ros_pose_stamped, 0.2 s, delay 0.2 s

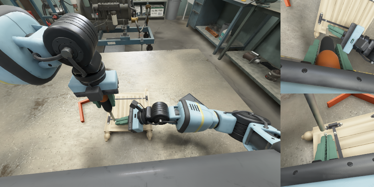R 398 81 805, 8 88 -46, 100 -9 0, 2. L 397 95 977, 0 0 -100, 3 -100 0, 37. Base. Head -5 52. Camera 200 -6 1270, 61 -5 -79, -9 -100 0
right_pose: {position: {x: 0.3976, y: 0.0812, z: 0.8049}, orientation: {x: -0.630, y: -0.577, z: -0.384, w: 0.350}}
right_gripper: {position: 0.0016}
left_pose: {position: {x: 0.3966, y: 0.0947, z: 0.9775}, orientation: {x: -1.000, y: -0.016, z: 0.000, w: 0.002}}
left_gripper: {position: 0.0375}
base: {forward: 0.0000, left: 0.0000, turn_left: 0.000}
head: {pan: -0.087, tilt: 0.906}

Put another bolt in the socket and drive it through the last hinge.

right_pose: {position: {x: 0.3981, y: 0.0803, z: 0.8021}, orientation: {x: -0.632, y: -0.577, z: -0.382, w: 0.348}}
right_gripper: {position: 0.0000}
left_pose: {position: {x: 0.3999, y: 0.0937, z: 0.9667}, orientation: {x: -0.996, y: -0.085, z: 0.000, w: 0.002}}
left_gripper: {position: 0.0000}
base: {forward: 0.0000, left: 0.0002, turn_left: 0.000}
